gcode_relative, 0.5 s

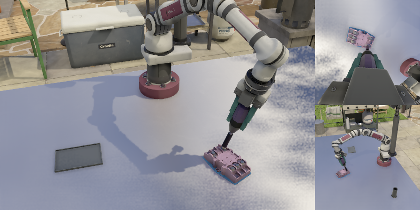R 466 104 158, -20 -13 -97, -78 -58 23, 34. Camera 1089 -298 744, -78 21 -59, 27 96 -1

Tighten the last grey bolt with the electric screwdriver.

G91 G1 X-1.1 Y-0.7 Z-5.8 A0.0 B0.0 C0.0 S24.1
